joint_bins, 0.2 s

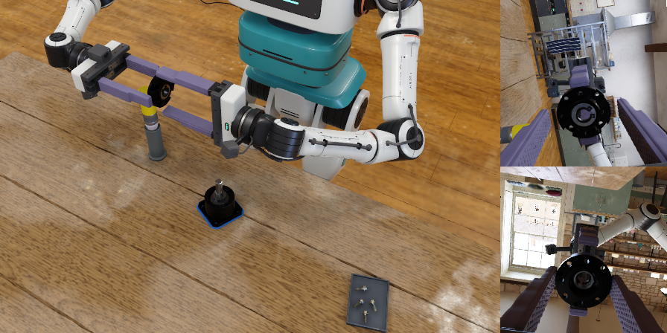R joints 60 54 -60 90 160 -59 96, 491 -88 305, 0 100 0, -100 0 0, 68. L joints 46 24 -38 93 118 -55 -149, 492 -64 304, 0 -100 0, -1 0 100, 87. Torso joints 312. Base. Camera 1085 457 945, -58 -33 -74, -49 87 0

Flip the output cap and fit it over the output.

128 128 128 128 128 128 128 124 129 125 126 128 126 130 129 178 128 128 128 128
